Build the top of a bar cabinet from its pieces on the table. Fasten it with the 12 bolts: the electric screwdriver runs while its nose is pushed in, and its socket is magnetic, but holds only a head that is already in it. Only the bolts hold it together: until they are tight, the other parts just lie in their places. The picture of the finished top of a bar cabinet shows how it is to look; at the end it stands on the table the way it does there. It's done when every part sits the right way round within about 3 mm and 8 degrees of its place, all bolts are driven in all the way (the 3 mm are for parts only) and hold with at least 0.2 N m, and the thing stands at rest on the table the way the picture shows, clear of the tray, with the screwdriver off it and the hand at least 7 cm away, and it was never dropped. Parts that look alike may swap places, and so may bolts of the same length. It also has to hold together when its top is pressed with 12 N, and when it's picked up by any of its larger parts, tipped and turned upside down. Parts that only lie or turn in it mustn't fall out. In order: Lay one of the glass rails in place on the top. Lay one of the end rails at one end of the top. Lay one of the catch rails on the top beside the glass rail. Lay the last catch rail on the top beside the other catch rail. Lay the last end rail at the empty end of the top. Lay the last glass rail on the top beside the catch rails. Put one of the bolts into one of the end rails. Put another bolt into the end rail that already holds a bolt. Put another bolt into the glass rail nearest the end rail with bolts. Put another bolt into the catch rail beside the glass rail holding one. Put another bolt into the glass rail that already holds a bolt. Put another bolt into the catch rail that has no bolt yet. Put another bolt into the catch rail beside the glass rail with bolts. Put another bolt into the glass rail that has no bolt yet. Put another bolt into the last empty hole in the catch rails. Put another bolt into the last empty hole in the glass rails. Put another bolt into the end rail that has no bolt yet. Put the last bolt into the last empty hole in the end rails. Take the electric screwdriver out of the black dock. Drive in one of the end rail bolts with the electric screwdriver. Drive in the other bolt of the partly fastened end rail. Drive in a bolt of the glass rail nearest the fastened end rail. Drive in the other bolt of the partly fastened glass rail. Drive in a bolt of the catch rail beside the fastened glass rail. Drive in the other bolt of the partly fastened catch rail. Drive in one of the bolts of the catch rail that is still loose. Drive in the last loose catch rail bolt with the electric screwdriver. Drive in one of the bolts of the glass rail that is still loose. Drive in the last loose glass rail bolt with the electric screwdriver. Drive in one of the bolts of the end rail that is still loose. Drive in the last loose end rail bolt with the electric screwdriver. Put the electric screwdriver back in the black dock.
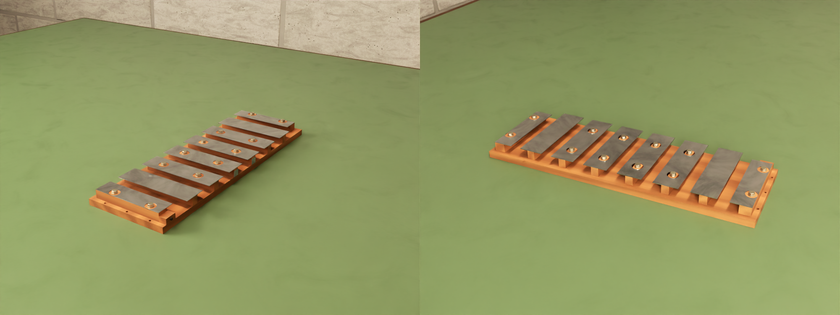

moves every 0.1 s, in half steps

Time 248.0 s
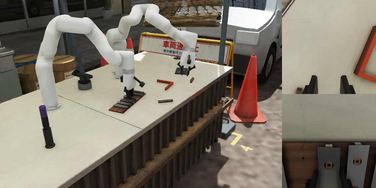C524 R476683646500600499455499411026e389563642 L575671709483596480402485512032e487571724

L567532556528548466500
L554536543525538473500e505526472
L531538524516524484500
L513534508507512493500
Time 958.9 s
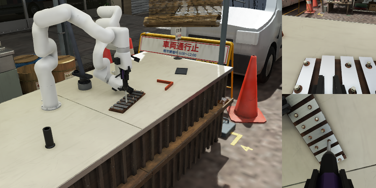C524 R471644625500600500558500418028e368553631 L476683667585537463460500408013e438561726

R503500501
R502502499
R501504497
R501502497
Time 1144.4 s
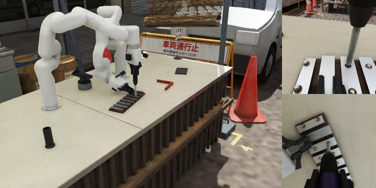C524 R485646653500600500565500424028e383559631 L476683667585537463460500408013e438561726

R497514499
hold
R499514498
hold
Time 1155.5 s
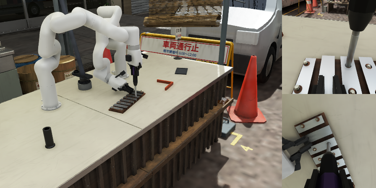C524 R485647653500600500565500424028e383559631 L476683667585537463460500408013e438561726

R498484501
R498468501
R502458506501502502500
R507468514500508500500
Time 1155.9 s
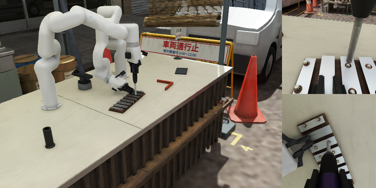C524 R485642653501600500565500424028e382558631 L476683667585537463460500408013e438561726

R510492529498516501500
R520498547500524500500
R528496558499530498500
R528500561499532498500
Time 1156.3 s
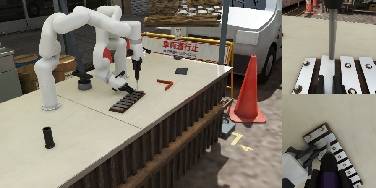C524 R489641662500600500551499414028e387561633 L476683667585537463460500408013e438561726

R523502555501526497500
R518504536501518497500
R508508519500512500500
R503506508
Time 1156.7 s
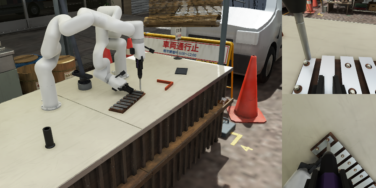C524 R492642670501600499537499407028e392564636 L476683667585537463460500408013e438561726

hold
hold
hold
R500498500
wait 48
R501500502
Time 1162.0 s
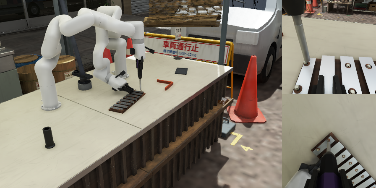C524 R493643671501600499537499407028e392564636 L476683667585537463460500408013e438561726

R506504505
R509506506
R507504503
R503502501
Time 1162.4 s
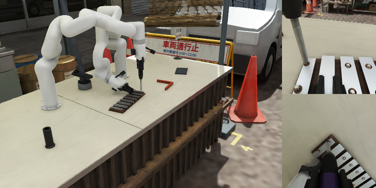C524 R494644671501600499537499407028e394565636 L476683667585537463460500408013e438561726

R499502503
R498502504
R498500504
R497502502
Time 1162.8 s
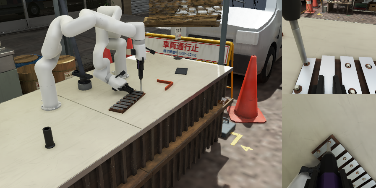C524 R494644672501600499537499407028e394565636 L476683667585537463460500408013e438561726

R498500501
R500500500
R502500499
R502500496
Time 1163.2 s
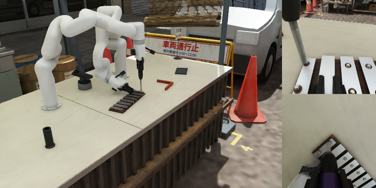C524 R494644672501600499537499407028e393565636 L476683667585537463460500408013e438561726

R504500495
R504500495
hold
R500502500
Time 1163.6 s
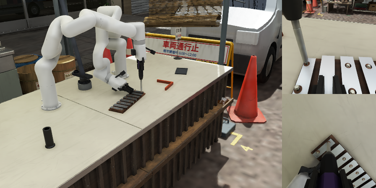C524 R494644671501600499537499407028e394566636 L476683667585537463460500408013e438561726

hold
R500504500
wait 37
R500502500
R499498498
R499492498
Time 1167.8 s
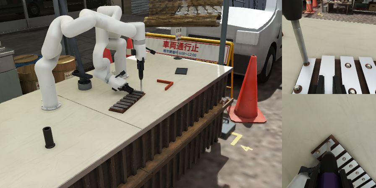C524 R494644671501600499537499407028e394566636 L476683667585537463460500408013e438561726

R499486498
R500480500
R501484502
R498492501
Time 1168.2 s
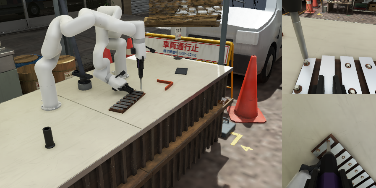C524 R494642671501600499537499407028e393565636 L476683667585537463460500408013e438561726

R493498497
R491498497
hold
hold
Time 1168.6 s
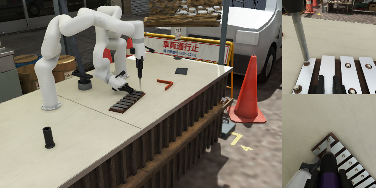C524 R492642671501600499537499407028e392564636 L476683667585537463460500408013e438561726

hold
hold
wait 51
R503500501
R507506503
